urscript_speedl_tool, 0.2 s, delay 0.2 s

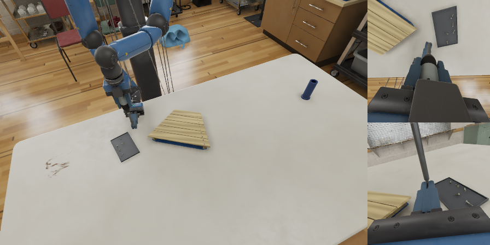R -284 757 631, 12 10 -99, -99 0 -12, 2. L -283 596 619, 0 100 1, -99 0 -17, 33. Base. Camera 832, -4 76 64, 100 6 0

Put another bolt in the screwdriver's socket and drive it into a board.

speedl(in_tool([0.000, 0.000, 0.000, 0.00, 0.00, 0.00]), a=5) # right
rq_move(255) # right
speedl(in_tool([-0.001, 0.000, -0.003, 0.00, 0.00, 0.00]), a=5) # left
rq_move(255) # left
set_base([0.000, 0.000, 0.00])
